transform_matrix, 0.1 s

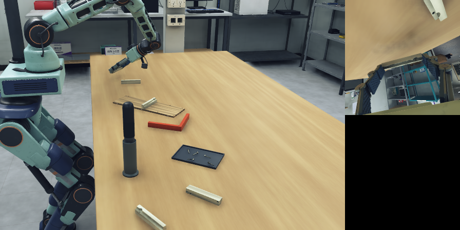R 354 388 816, -63 49 -60, -61 -79 0, 100. Base. Camera 236 -1452 1330, 21 89 -40, 98 -22 2
matrix: 0.475 -0.609 -0.635 0.354 -0.364 -0.793 0.488 0.388 -0.801 -0.001 -0.599 0.816; gripper: 0.100
base: 0.000 0.000 0.000

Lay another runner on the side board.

matrix: 0.604 -0.438 -0.665 0.353 -0.293 -0.899 0.326 0.363 -0.741 -0.002 -0.671 0.830; gripper: 0.092
